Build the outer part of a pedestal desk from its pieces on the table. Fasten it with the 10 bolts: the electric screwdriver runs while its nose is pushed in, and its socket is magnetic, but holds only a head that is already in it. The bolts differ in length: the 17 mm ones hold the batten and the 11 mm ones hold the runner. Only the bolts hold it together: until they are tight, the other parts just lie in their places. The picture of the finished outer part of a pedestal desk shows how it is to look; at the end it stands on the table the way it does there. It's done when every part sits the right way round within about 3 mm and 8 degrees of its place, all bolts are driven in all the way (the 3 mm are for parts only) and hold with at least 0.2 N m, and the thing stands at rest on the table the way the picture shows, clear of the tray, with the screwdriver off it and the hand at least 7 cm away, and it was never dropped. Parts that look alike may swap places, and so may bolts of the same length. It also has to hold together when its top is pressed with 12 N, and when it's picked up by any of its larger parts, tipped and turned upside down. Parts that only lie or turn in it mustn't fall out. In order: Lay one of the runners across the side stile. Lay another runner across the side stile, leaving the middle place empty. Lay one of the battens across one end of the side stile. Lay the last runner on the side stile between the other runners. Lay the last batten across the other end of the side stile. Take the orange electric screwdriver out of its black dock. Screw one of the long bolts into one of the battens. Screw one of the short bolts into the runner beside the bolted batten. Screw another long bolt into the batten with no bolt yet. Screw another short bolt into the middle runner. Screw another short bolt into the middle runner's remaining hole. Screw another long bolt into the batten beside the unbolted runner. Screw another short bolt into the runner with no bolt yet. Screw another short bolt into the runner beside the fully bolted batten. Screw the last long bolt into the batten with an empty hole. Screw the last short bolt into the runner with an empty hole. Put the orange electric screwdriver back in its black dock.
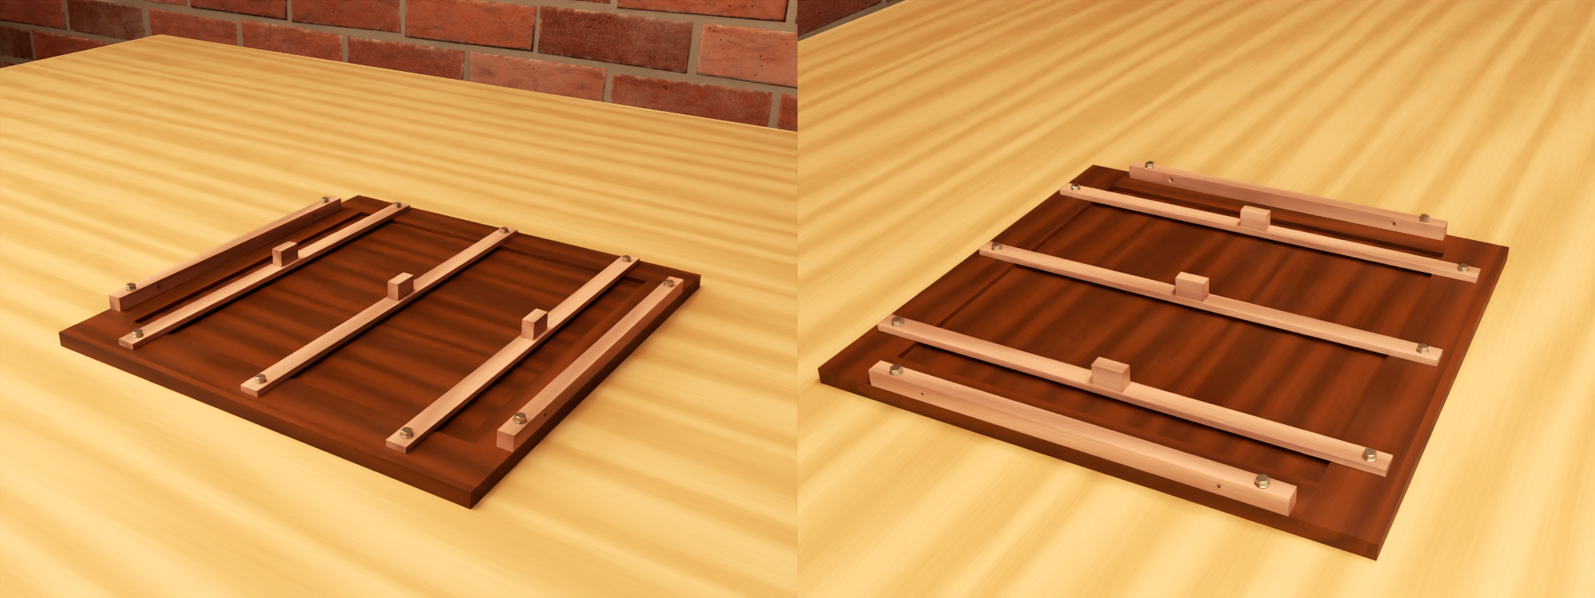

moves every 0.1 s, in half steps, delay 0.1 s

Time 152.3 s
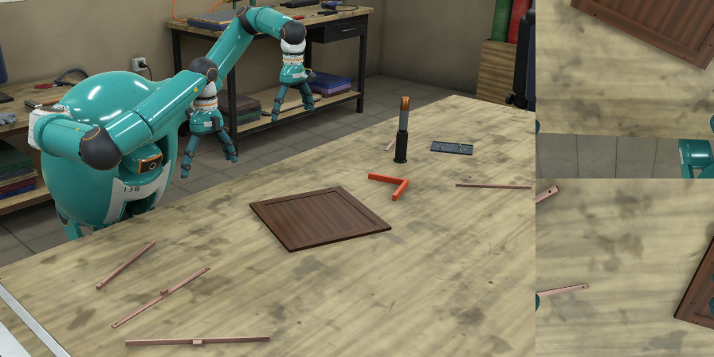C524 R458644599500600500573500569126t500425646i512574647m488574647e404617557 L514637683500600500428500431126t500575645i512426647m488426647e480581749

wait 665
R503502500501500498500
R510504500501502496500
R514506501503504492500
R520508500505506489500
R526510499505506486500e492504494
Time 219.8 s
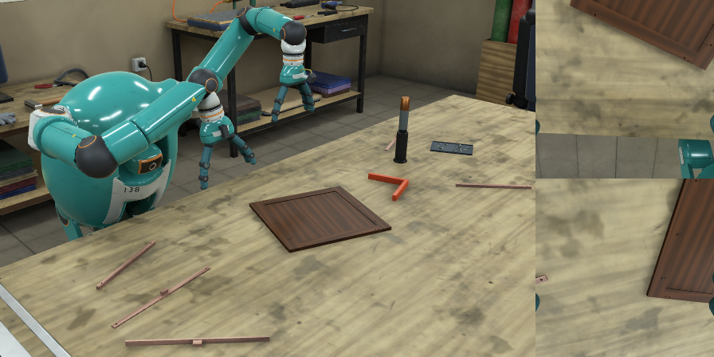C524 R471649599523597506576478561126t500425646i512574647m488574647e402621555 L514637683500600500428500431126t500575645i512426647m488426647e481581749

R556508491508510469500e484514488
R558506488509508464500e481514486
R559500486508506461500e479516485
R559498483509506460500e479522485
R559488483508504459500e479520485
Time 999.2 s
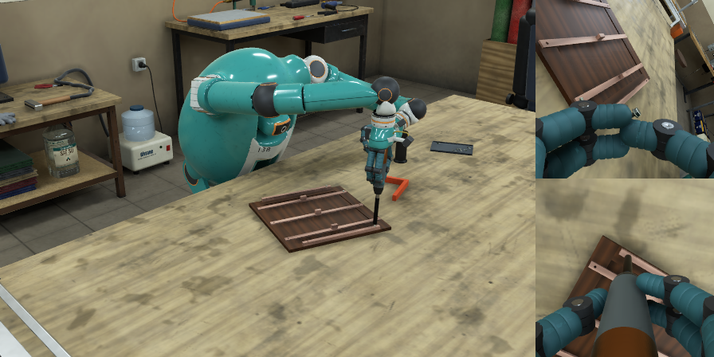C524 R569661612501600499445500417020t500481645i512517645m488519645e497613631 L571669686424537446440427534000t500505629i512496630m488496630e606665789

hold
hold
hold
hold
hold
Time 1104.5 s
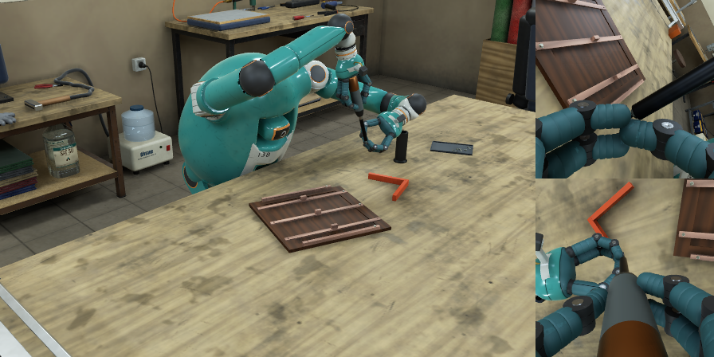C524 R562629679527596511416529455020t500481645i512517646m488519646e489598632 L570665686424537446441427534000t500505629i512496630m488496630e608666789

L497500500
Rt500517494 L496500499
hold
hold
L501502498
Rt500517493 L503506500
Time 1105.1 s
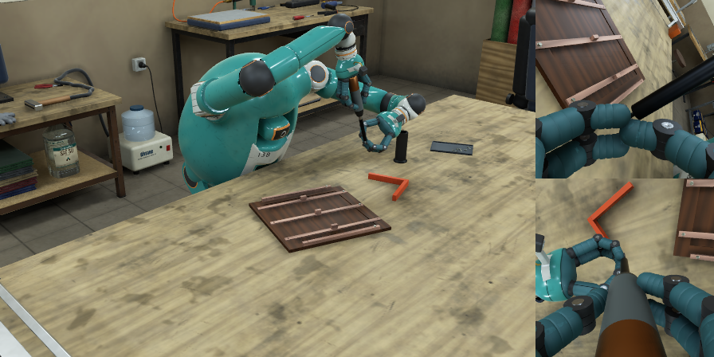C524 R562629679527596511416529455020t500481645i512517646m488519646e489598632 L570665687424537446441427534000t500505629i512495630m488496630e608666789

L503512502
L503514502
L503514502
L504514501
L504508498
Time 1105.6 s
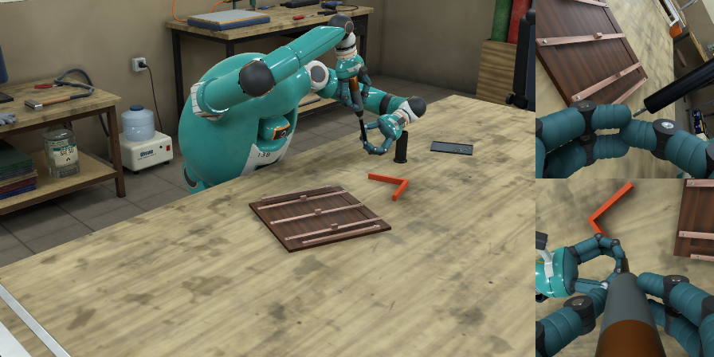C524 R562629679527596511416529455020t500480645i512517646m488519646e489598632 L570668687424537446441427534000t500505629i512496630m488496630e608668790

L502502494
hold
hold
hold
hold
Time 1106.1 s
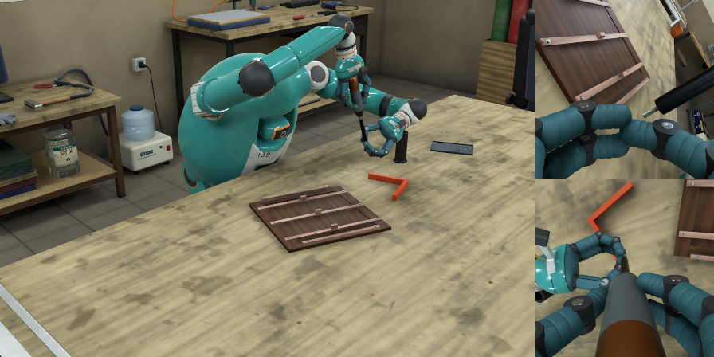C524 R562629679527596511416529455020t500480645i512517646m488519646e489598632 L571669686424537446441427534000t500505629i512496629m488496630e608668789

hold
hold
hold
hold
hold
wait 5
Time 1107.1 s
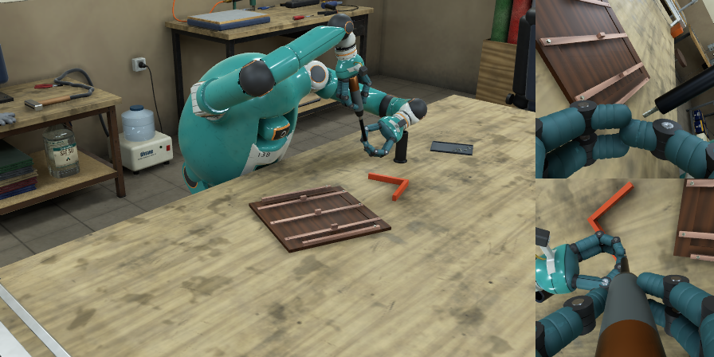C524 R562629679527596511416529455020t500480645i512517646m488519646e489598632 L571669686424537446441427534000t500505629i512496629m488496630e608668789

hold
hold
hold
hold
hold
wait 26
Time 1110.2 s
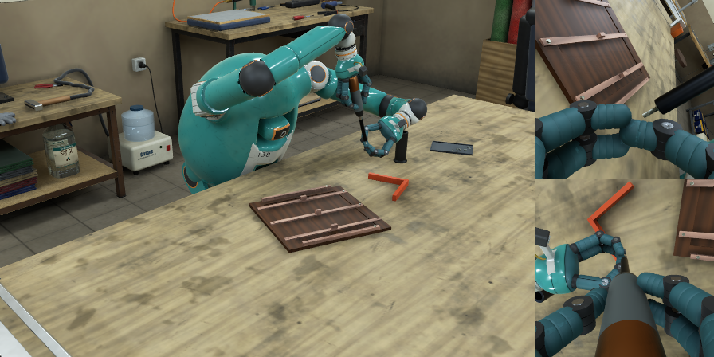C524 R562629679527596511416529455020t500480645i512517646m488519646e489598632 L571669686424537446441427534000t500505629i512496629m488496630e608668789

hold
hold
hold
hold
hold
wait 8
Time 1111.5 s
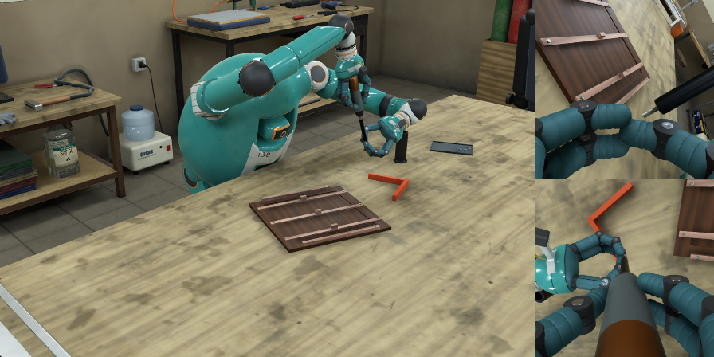C524 R562629679527596511416529455020t500480645i512517646m488519646e489598632 L571669686424537446441427534000t500505629i512496629m488496630e608668789

hold
hold
hold
hold
hold
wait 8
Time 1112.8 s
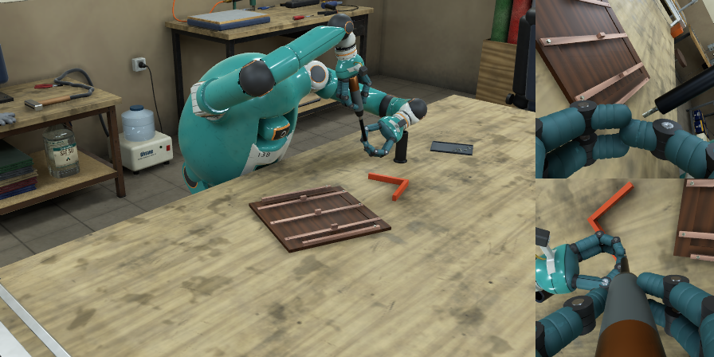C524 R562629679527596511416529455020t500480645i512517646m488519646e489598632 L571669686424537446441427534000t500505629i512496629m488496630e608668789

hold
hold
hold
hold
hold
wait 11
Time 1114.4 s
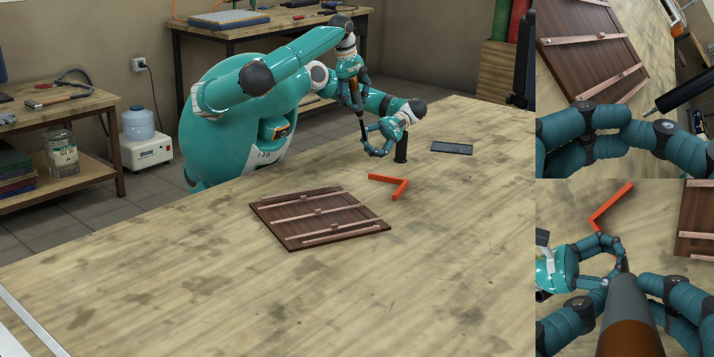C524 R562629679527596511416529455020t500480645i512517646m488519646e489598632 L571669686424537446441427534000t500505629i512496629m488496630e608668789

hold
hold
hold
hold
hold
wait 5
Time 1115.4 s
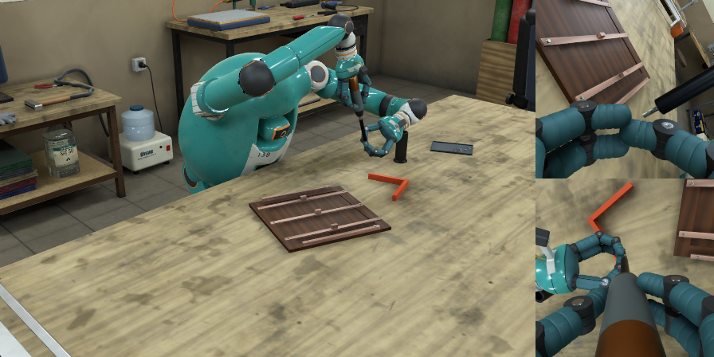C524 R562629679527596511416529455020t500480645i512517646m488519646e489598632 L571669686424537446441427534000t500505629i512496629m488496630e608668789

hold
hold
hold
hold
hold
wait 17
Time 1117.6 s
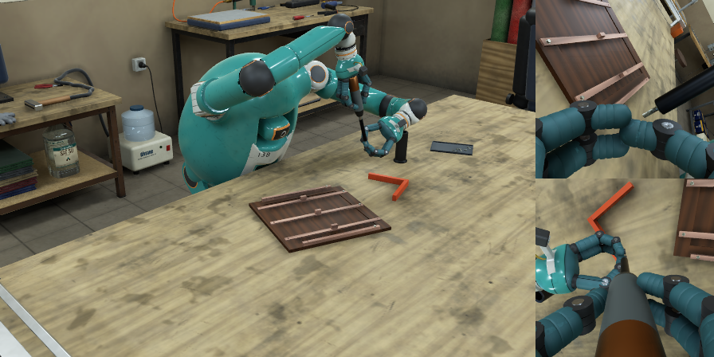C524 R562629679527596511416529455020t500480645i512517646m488519646e489598632 L571669686424537446441427534000t500505629i512496629m488496630e608668789

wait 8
Rm500485495
hold
hold
hold
L502498501
R498492499 L508498506
R494486495 L518498513
R482486487499500502500 L534498527504498495500
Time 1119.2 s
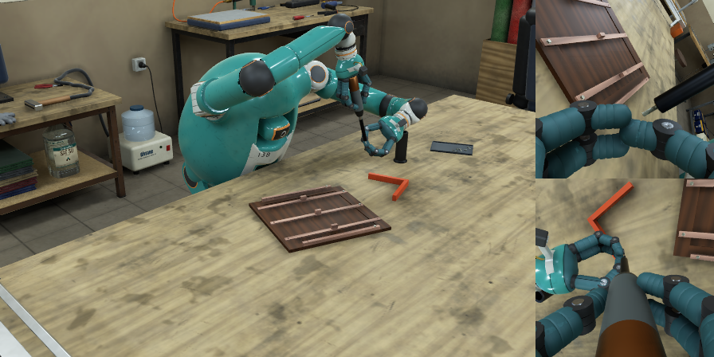C524 R562629679527596511416529455020t500481645i512517646m488519646e489598632 L572669687424537446441427534000t500505629i512496629m488496630e608668789

R470490476498500503500 L549498541509496491500
R460494463498500503500 L562500550513496485500
R451500455498500506500 L571502556517496483500i500500501
R447502447497502508500 L573500560519494481500
R446504446494500508500 L574500561520494480500
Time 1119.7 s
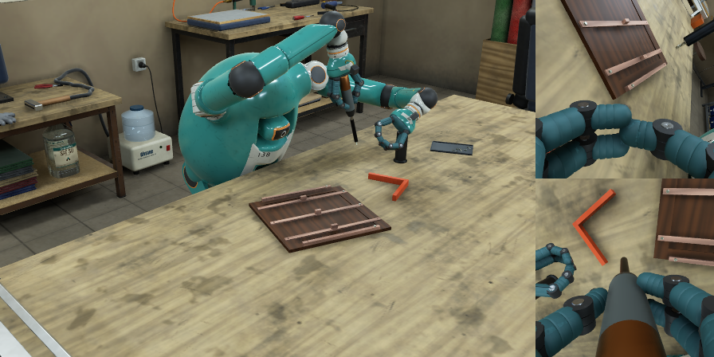C524 R554627673525596510415526454020t500481645i512517646m488519646e481598628 L584669696429547447434430527000t500505629i512496630m488496630e609659799

R444506447494500508500 L575502560521494478500e502440531
R444510447495500506500 L578504556521494478500
R443514446495500506500e440506481 L578506559520494480500
R443516446494500508500 L577508561520494480500
R442518448494500508500 L576510562521492478500
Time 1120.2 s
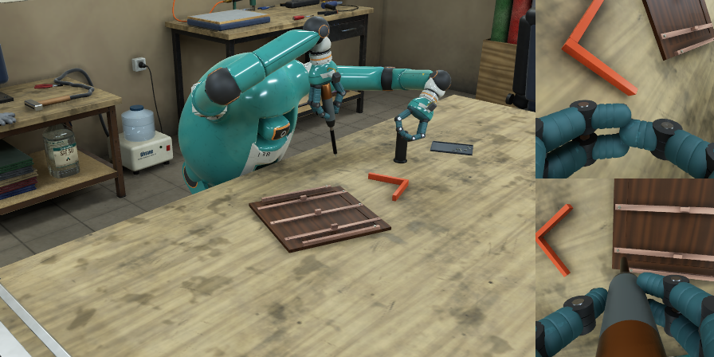C524 R537630656518598505413518454020t500481645i512517646m488519646e466601621 L608671714445570455419442509000t500505629i512496630m488496630e609645807

R442522448495500506500 L574512561521492478500
R444522447495500506500 L575514560518492479500t500501500i500499500m500499500
R444524447494500508500 L577516561518492479500t500503500i500497500m500497500
R443526449494500508500 L576520562519492477500t500505500i500495500m500495500
R443528449494502508500 L573524560519492477500
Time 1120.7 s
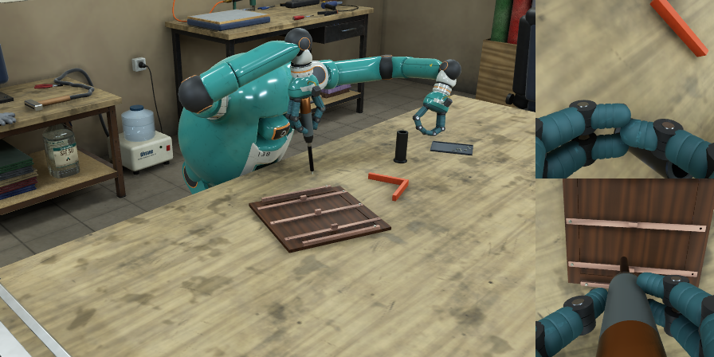C524 R521636642511599500412510453020t500481645i512517646m488519646e449605618 L630674731464587465409459493000t500506629i512495630m488495630e608635812

R446530448495502506500 L571526559519492477500
R449532448497500508500 L571526559519492477500
R452536450495500506500e447508508 L571526559516492477500i500499500m500499500
R455540453495500506500 L568528557516492477500
R461540459495500506500 L566530555518490476500
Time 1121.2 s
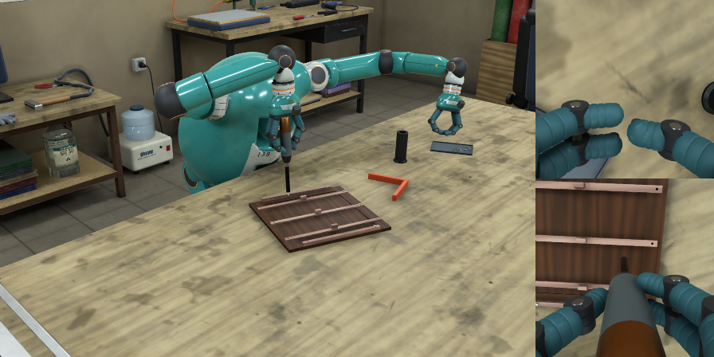C524 R506646628505600496412503453020t500480645i512517646m488519646e433609619 L650682748486597479404481481002t500510629i512491630m488491630e606631814

R469542468496500505500 L565528550516490477500
R482540484 L559524545516492482500
R492534497 L552516538512494484500
R499522502 L539510528509496487500
R499512502 L523504516506498492500
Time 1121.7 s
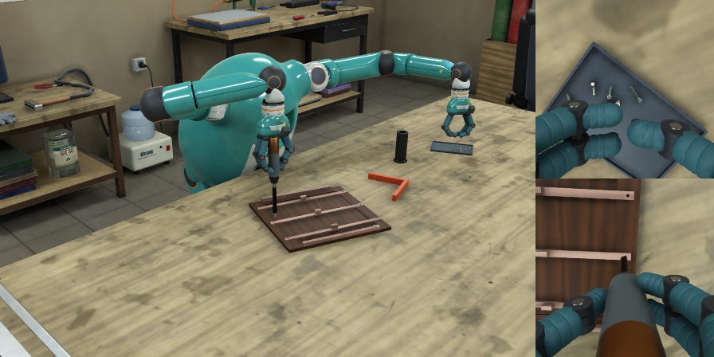C524 R499657621502600494412499453020t500480645i512517646m488519646e425612620 L667689761505600492404503473003t500510629i512490630m488491630e607632813

R499506502 L511502508
hold
R500498500
hold
hold
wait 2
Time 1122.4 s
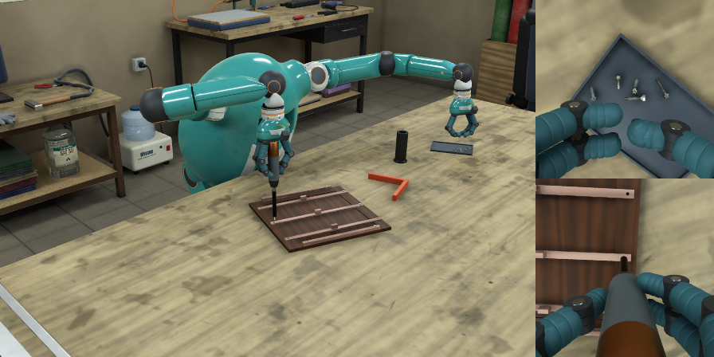C524 R499659621502600494412499453020t500480645i512517646m488519646e425612620 L671689764509599495404507472003t500510629i512490630m488491630e607633813

hold
hold
hold
hold
hold
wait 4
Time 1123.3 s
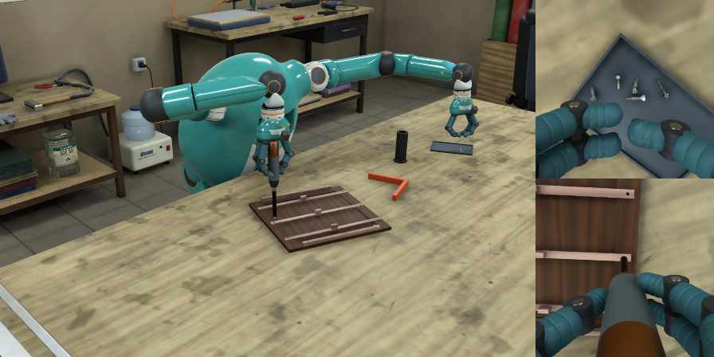C524 R499659621502600494412499453020t500480645i512517646m488519646e425612620 L671689764509600495404507472003t500510629i512490630m488491630e607633813

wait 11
Rm500484494
hold
hold
hold
hold
hold
hold
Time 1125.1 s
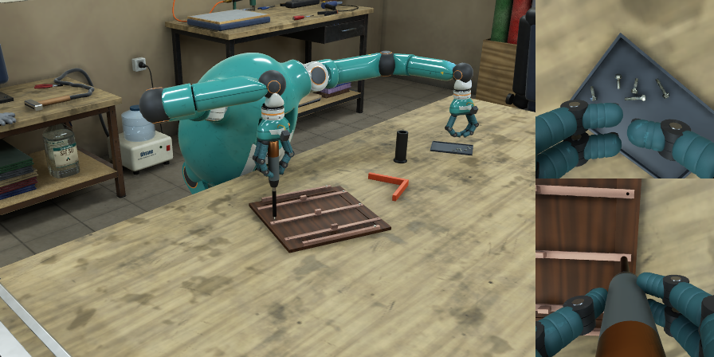C524 R499659621502600494412499453020t500480645i512517646m488519646e425612620 L671689764509600495404507472003t500510629i512490630m488491630e607633813

hold
hold
hold
hold
hold
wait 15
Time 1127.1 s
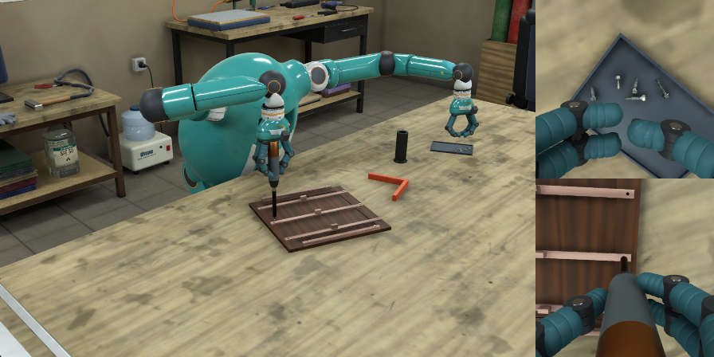C524 R499659621502600494412499453020t500480645i512517646m488519646e425612620 L671689764509600495404507472003t500510629i512490630m488491630e607633813

hold
L499508502
L497518500500502500500
L497530500500504500500
L497540500500506500500
L498540499500506500500
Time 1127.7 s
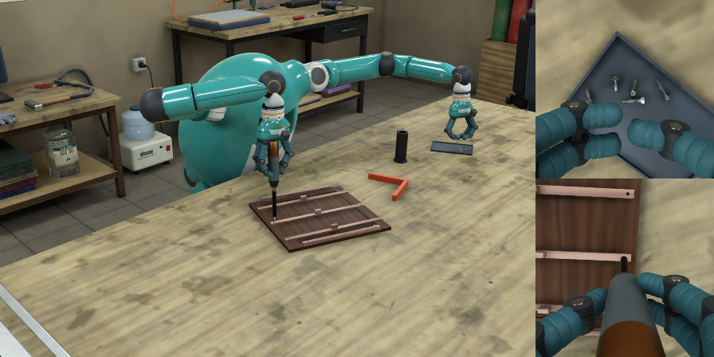C524 R499659621502600494412499453020t500480645i512517646m488519646e425612620 L670693764508600495404507473003t500510629i512490630m488491630e607634813

L500532500
L502520501
L500514500
L498512499
L500512500
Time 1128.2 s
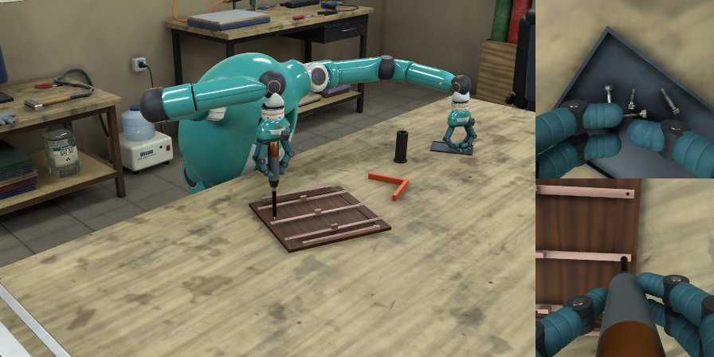C524 R499659621502600494412499453020t500480645i512517646m488519646e425612620 L670700764508600495403507476003t500510629i512490630m488491630e607637813

hold
Lt500501501
Lm500499501
hold
Lt500501502
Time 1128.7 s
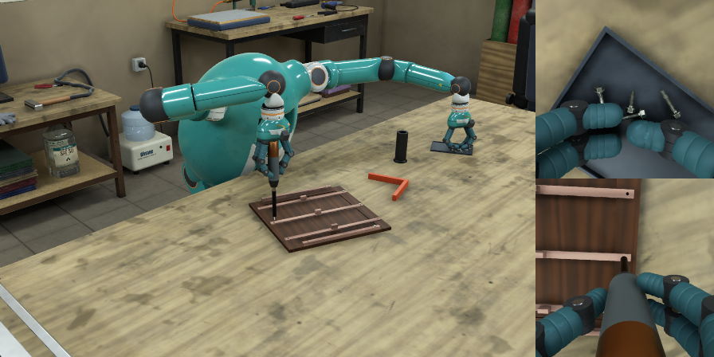C524 R499659621502600494412499453020t500480645i512517646m488519646e425612620 L670701764508599494403507476002t500510628i512490630m488491630e607638813

Lm500499502
hold
Lt500502502
Lt500502502
hold
Lm500498502
Lt500502502
hold
Ri500488496 Lt500502503
hold
L500508500t500496501i500505500m500504501
Lm500505500
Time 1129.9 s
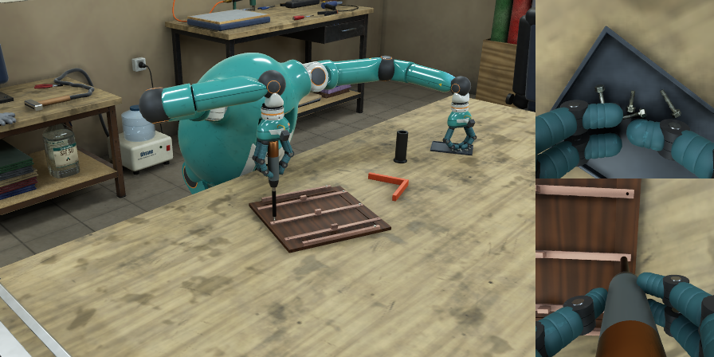C524 R499659621502600494412499453020t500480645i512517647m488519646e425612620 L670701764508599494403507476002t500510630i512490630m488491631e607638813

L500508500t500495500
Lt500499499i500501499m500501499
Lt500497498i500502498m500502499
Lt500497498i500503498m500503499
Lt500498499i500502499m500502500
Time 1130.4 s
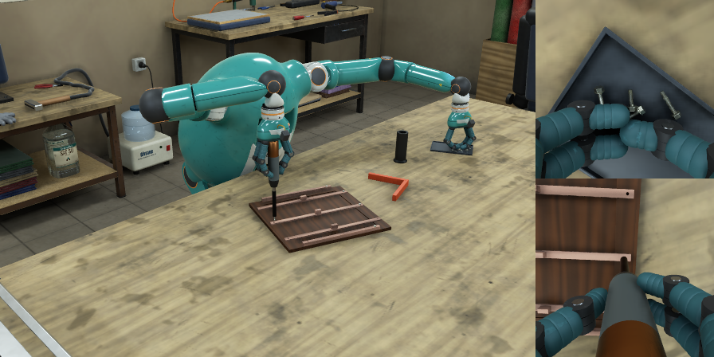C524 R499659621502600494412499453020t500480645i512517647m488519646e425612620 L670701764508599494403507476000t500505628i512495629m488495629e607638813

hold
Lt500498499m500502500
Li500502499
Lt500497498i500503499m500502499
Lt500496498m500503499
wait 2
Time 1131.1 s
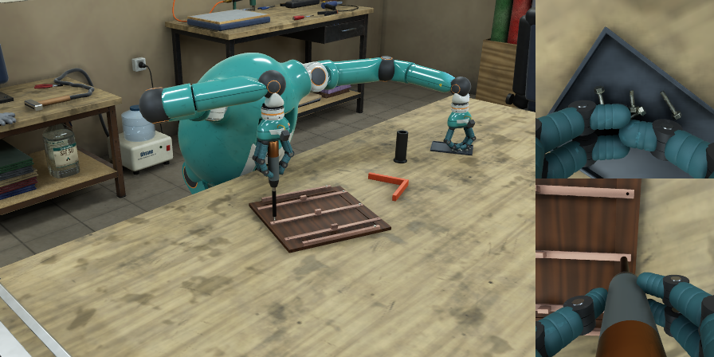C524 R499659621502600494412499453020t500480645i512517647m488519646e425612620 L670701764508599494403507476000t500505628i512495629m488497629e607638813

hold
Li500504499
hold
hold
hold
hold
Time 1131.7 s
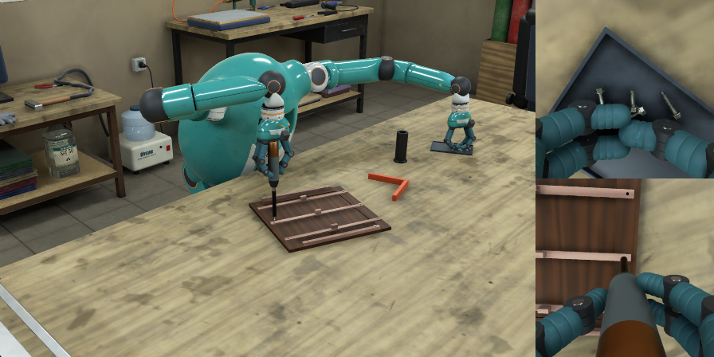C524 R499659621502600494412499453020t500480645i512517647m488519646e425612620 L670701764508599494403507476000t500505628i512496630m488497629e607638813

hold
hold
hold
hold
hold
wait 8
